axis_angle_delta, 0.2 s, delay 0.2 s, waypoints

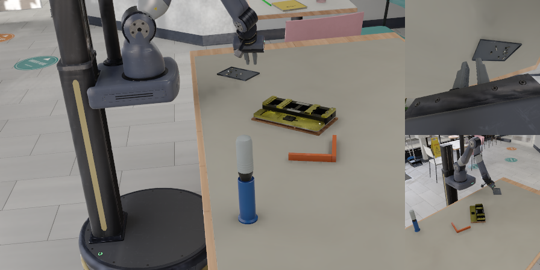R 455 153 94, 13 51 -85, -97 25 1, 17. Base. Camera 230 -1797 763, 1 90 -44, 100 -5 -8

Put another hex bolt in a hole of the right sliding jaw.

position: -3.0 8.9 -2.0; rotation: 0.96 -0.27 0.07 12.6
base: 0.0 0.0 0.0
